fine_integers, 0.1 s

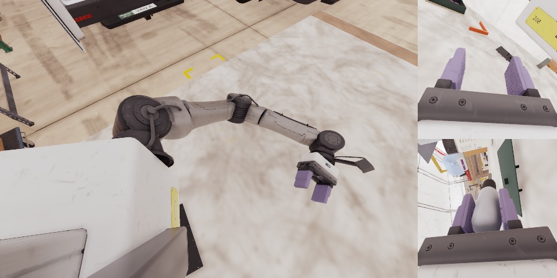R 536 -896 873, 72 -65 -22, -20 12 -97, 34. L 461 58 923, -65 -76 0, -72 61 34, 60. Base. Camera 167 61 1348, 5 42 -91, 99 -12 0
53577,-89593,87291,-9134,19369,-15744,3449,46119,5850,92310,9015,-12987,4116,6043,0,0,0

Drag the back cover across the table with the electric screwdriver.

53588,-89491,87177,-9101,19257,-15863,1348,46146,5805,92320,9014,-12985,4121,6043,7,5,5
